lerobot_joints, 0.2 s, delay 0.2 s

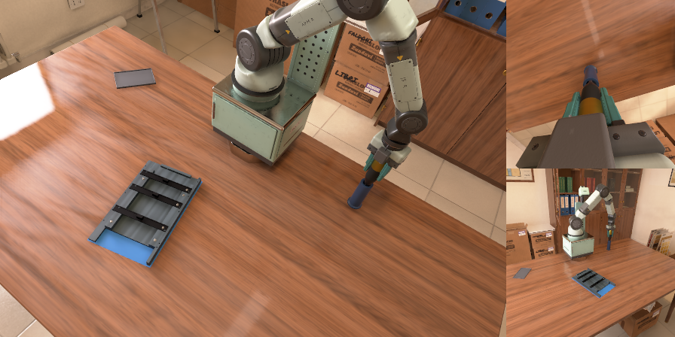R joints -72 36 22 116 -25 32 122, 1 401 934, 0 0 -100, -17 -98 0, 36. Camera 781 397 1703, -56 -28 -78, -57 81 12
{"j1.pos": -72.3, "j2.pos": 36.4, "j3.pos": 22.2, "j4.pos": 115.9, "j5.pos": -25.1, "j6.pos": 32.2, "j7.pos": 122.1, "grip.pos": 39}

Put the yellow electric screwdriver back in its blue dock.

{"j1.pos": -72.6, "j2.pos": 36.7, "j3.pos": 21.9, "j4.pos": 116.0, "j5.pos": -25.2, "j6.pos": 31.9, "j7.pos": 122.3, "grip.pos": 0}
